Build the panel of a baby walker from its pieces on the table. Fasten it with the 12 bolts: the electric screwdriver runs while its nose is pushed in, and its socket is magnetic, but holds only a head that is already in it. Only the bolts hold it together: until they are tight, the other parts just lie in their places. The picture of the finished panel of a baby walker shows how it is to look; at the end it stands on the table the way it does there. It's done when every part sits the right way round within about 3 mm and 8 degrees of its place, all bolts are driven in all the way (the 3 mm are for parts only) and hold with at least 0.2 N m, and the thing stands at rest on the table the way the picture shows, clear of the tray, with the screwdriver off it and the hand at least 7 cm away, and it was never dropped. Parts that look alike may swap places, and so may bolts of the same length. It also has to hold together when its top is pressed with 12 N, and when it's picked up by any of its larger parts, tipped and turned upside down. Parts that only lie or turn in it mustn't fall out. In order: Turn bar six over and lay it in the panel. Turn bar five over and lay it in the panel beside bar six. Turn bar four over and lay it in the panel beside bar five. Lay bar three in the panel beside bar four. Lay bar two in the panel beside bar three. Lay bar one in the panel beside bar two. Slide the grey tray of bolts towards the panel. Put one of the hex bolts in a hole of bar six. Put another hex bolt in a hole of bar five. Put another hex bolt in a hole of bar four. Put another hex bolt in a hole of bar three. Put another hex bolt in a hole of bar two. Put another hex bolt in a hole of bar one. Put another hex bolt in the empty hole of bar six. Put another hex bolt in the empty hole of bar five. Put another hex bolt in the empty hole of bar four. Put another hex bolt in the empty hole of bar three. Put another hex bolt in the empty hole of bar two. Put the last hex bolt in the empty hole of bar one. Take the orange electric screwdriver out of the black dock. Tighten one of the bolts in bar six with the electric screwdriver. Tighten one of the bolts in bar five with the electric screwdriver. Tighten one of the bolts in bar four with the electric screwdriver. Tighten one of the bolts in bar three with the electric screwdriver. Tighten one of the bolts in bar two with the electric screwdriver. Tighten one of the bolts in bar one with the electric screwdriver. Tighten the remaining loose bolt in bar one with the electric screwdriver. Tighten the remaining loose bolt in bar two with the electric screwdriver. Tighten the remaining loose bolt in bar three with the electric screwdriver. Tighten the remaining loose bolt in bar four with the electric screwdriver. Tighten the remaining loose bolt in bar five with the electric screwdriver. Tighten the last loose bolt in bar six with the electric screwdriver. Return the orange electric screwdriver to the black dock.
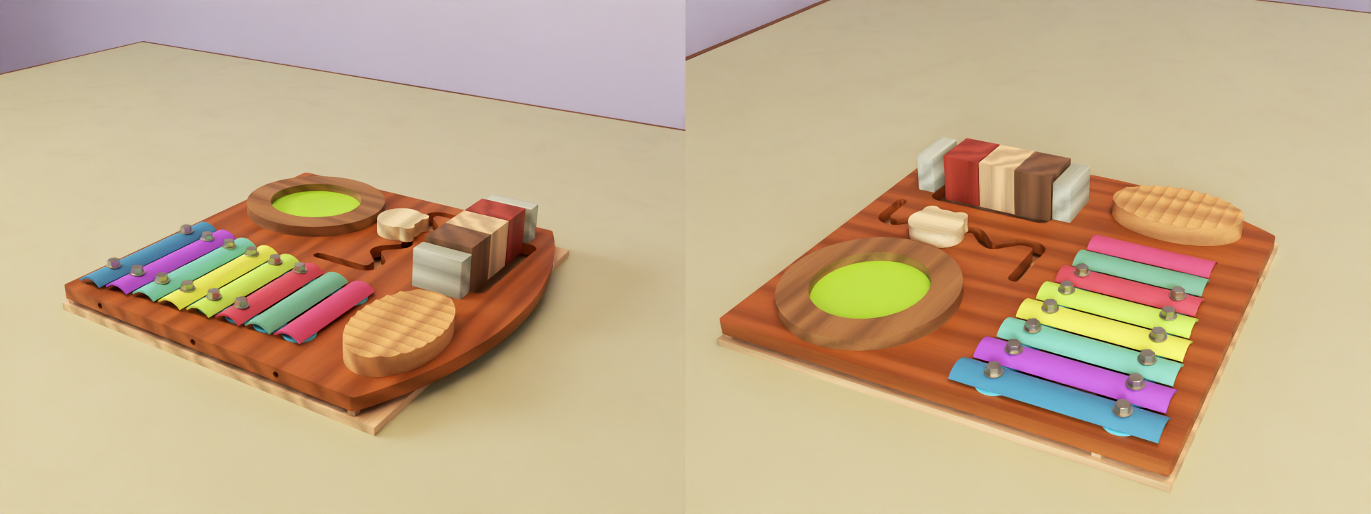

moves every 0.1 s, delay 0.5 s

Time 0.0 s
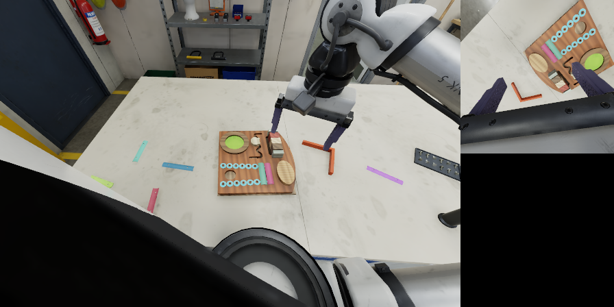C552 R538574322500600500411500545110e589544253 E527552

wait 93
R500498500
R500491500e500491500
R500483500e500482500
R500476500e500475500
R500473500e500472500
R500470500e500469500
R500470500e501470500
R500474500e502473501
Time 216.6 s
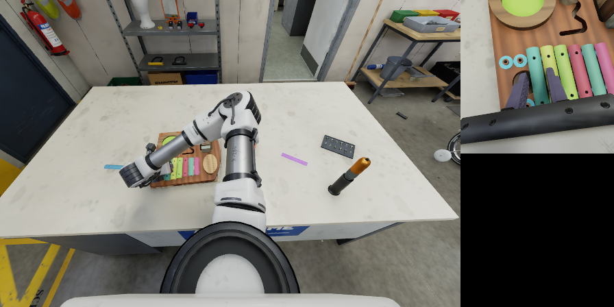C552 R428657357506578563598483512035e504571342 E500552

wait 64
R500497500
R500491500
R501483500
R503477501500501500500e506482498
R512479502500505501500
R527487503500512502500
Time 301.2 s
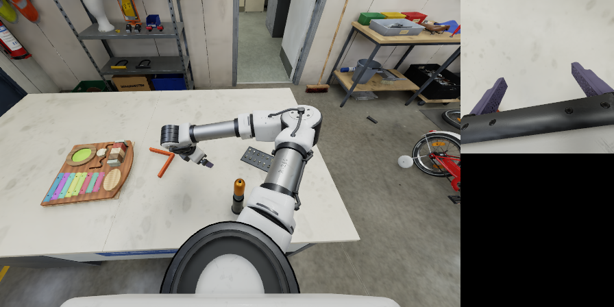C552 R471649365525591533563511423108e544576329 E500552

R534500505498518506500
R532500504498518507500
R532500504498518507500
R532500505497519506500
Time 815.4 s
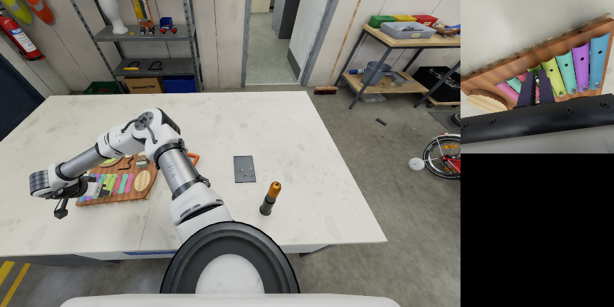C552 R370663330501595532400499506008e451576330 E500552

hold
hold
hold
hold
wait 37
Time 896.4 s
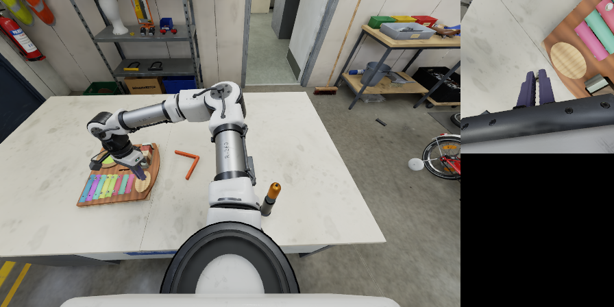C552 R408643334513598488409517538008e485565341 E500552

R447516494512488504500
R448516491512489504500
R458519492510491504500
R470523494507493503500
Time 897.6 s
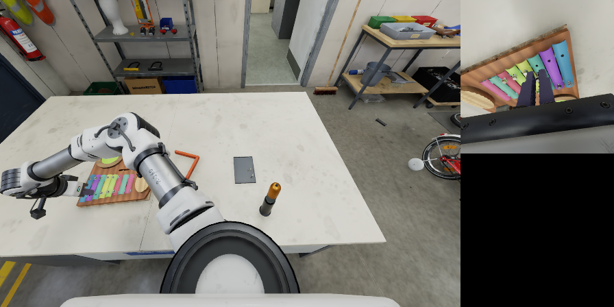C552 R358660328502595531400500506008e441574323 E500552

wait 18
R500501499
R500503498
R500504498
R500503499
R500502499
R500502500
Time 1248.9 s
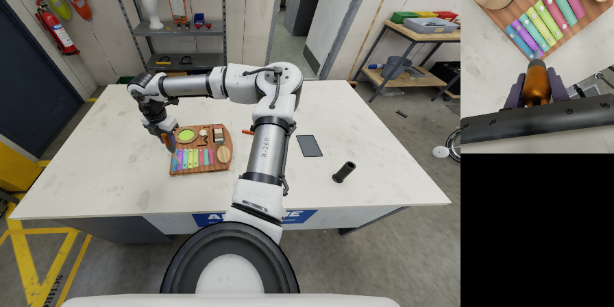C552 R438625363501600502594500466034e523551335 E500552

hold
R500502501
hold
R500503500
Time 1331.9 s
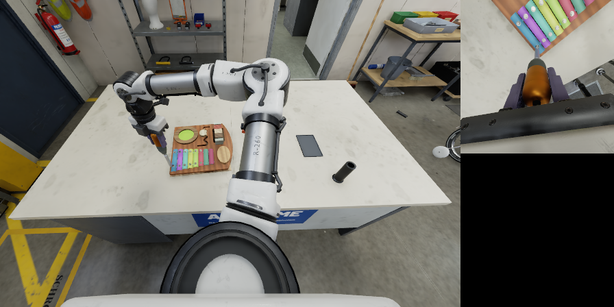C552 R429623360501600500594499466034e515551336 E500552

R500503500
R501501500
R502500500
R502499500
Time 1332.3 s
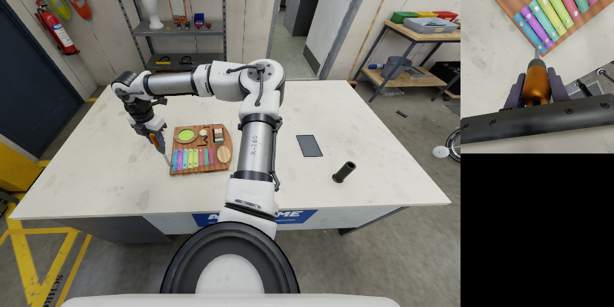C552 R428624361501600500594499466034e514551337 E500552

R502498500
R502498500
hold
R502499500
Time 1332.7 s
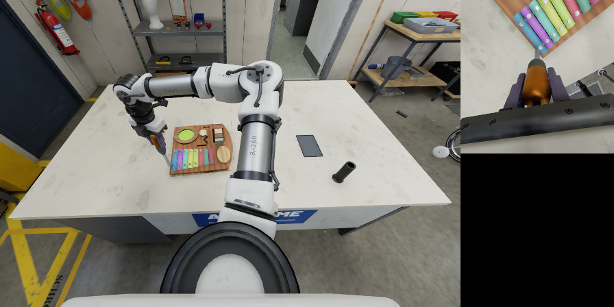C552 R428625361501600500594500466034e514552337 E500552

hold
hold
hold
hold
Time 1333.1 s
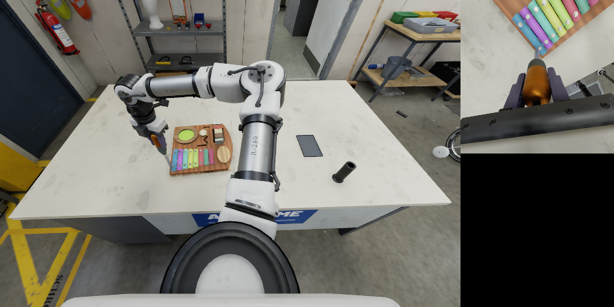C552 R429625361501600500594500466034e515552337 E500552

hold
hold
hold
hold
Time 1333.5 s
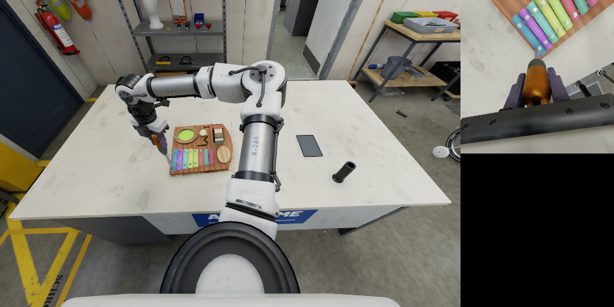C552 R429625361501600500594500466034e515552337 E500552

hold
hold
hold
hold
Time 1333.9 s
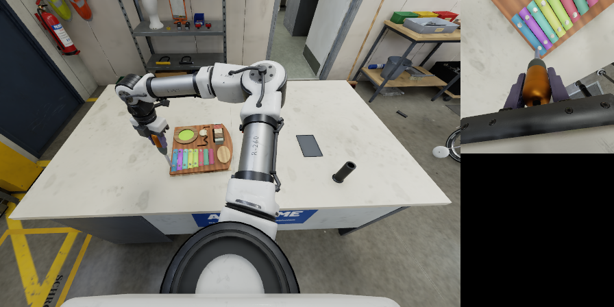C552 R429625361501600500594500466034e515552337 E500552

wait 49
R501496500
R503492500
R505492500
R508498501
R507501502
R504501501
hold
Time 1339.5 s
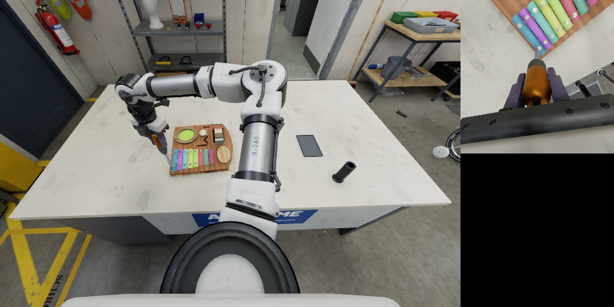C552 R430624361501600500594500466034e516551336 E500552

hold
hold
hold
hold
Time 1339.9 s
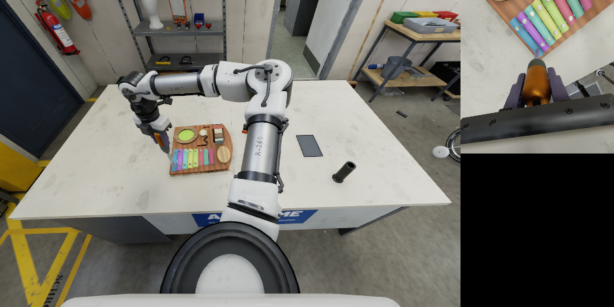C552 R432624362501600500594500466034e518551336 E500552

R500499500
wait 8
R499499500
R499500500
R499500500
hold
hold
R500499500
hold
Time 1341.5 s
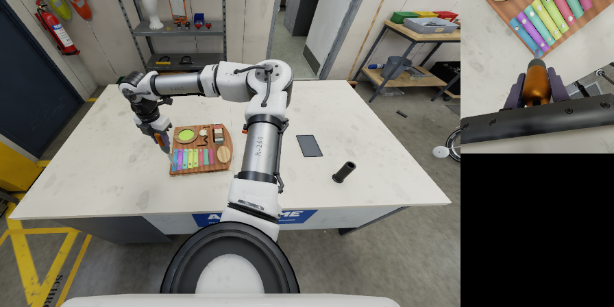C552 R432624362501600500594500466034e518551336 E500552

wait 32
R500500499
R500501499
hold
hold
R499499499
hold
hold
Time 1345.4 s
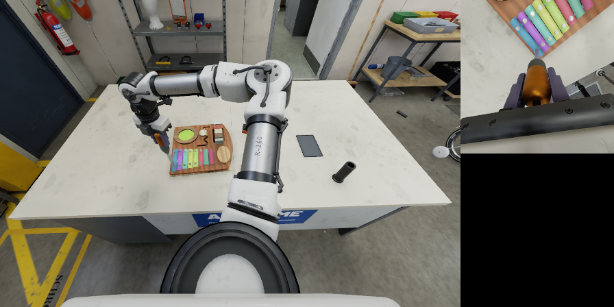C552 R432624362501600500594500466034e517551336 E500552

R500500500
hold
R500499501
hold
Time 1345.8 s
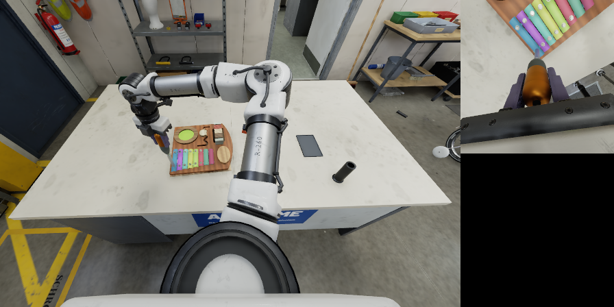C552 R432625361501600500594500466034e517551336 E500552

R500499500
hold
hold
hold
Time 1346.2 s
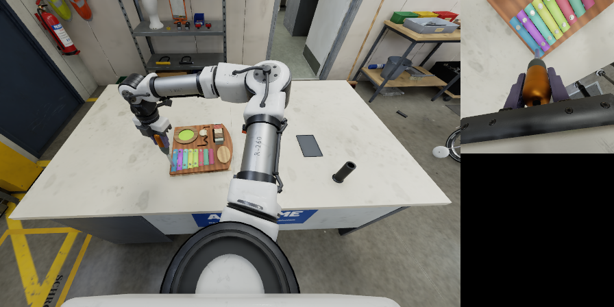C552 R432625361501600500594500466034e517551336 E500552

hold
hold
hold
hold
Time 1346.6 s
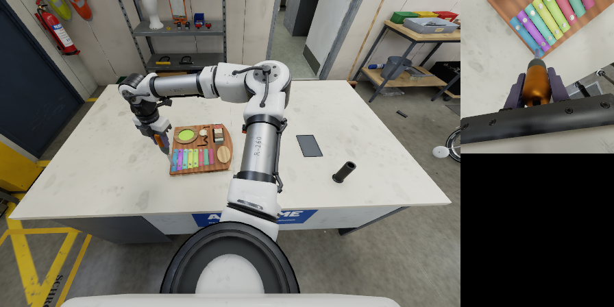C552 R432625362501600500594500466034e517551336 E500552

hold
R500500500
R500501500
R500502500
hold
R500502500
R500503500
R500504500
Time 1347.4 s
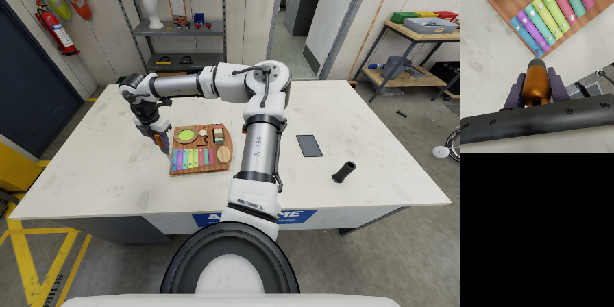C552 R432625362501600500594499466034e517552336 E500552

R500504500
hold
R500503501
hold
hold
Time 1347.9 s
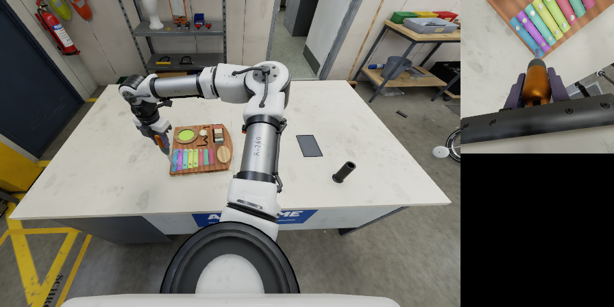C552 R431626362501600500594499466034e517552336 E500552

hold
R500504500
hold
R500504500
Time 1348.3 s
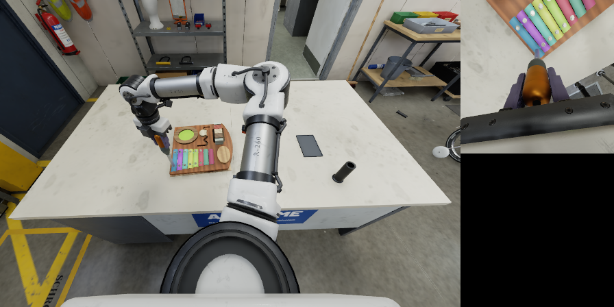C552 R431626362501600500594499466034e517552337 E500552

R500504500
hold
hold
R500504500
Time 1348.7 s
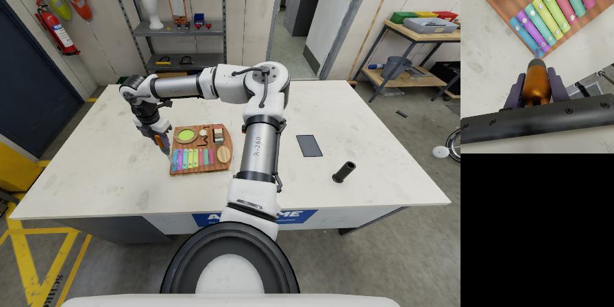C552 R431626362501600500594499466034e517552337 E500552

hold
hold
hold
hold
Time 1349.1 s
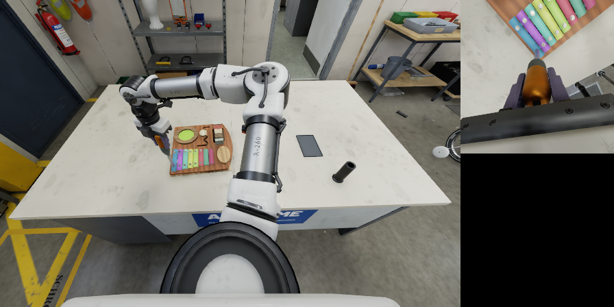C552 R431626362501600500594499466034e517552337 E500552

R499504500
hold
R500504500
hold
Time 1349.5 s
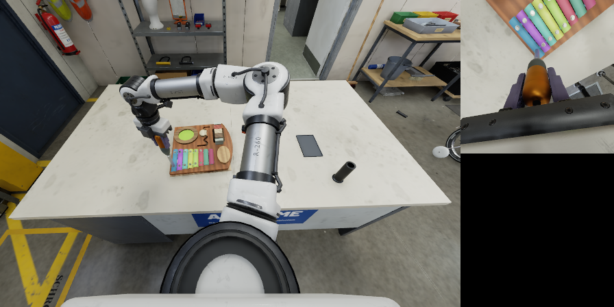C552 R431627362501600500594499466034e517552337 E500552

R500504500
hold
R500504500
hold
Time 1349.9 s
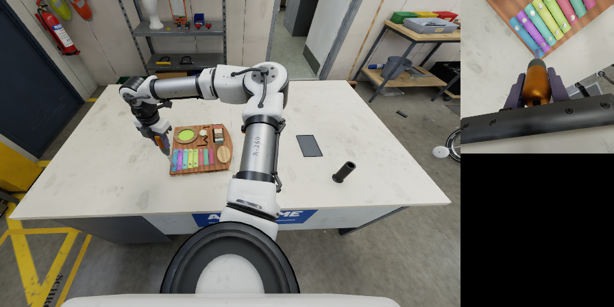C552 R431627362501600500594499466034e517552337 E500552

R500504500
R500505500
hold
hold
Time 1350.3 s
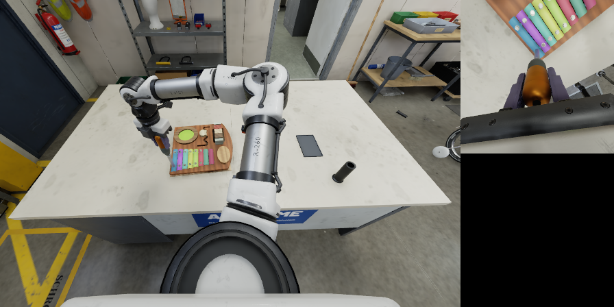C552 R431627362501600500594499466034e517553337 E500552

R500504500500501500500
hold
hold
hold
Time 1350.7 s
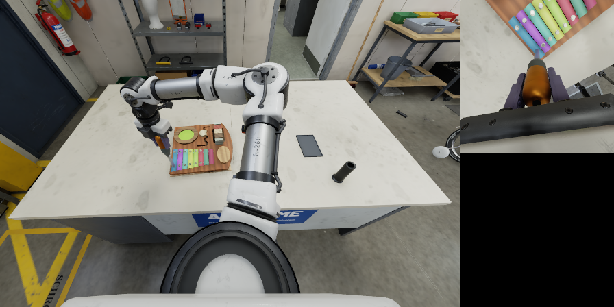C552 R431628362501600500594499467034e517553337 E500552

hold
hold
hold
hold
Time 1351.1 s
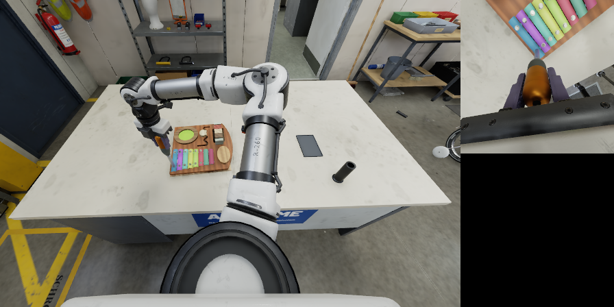C552 R431628362501600500594499466034e517553337 E500552

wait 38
R500503500
R500498500
R500491500
R499488505
R498485512
R497490522
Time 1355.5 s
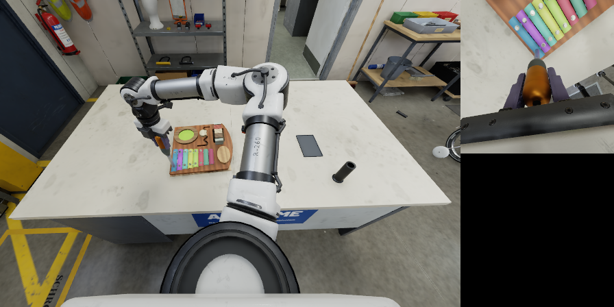C552 R431627362501600500594499466034e517553337 E500552

R495497529
R495501533
R497501532
R498501524
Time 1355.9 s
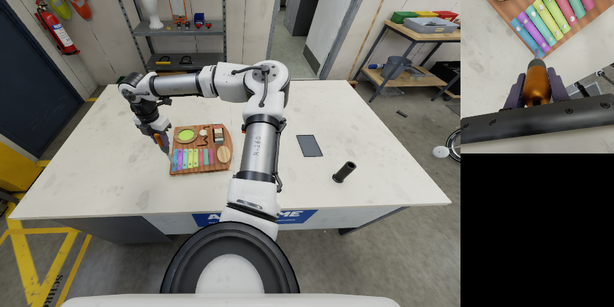C552 R431623364501600500594499466034e516551336 E500552

R498502516
R498501508
hold
hold
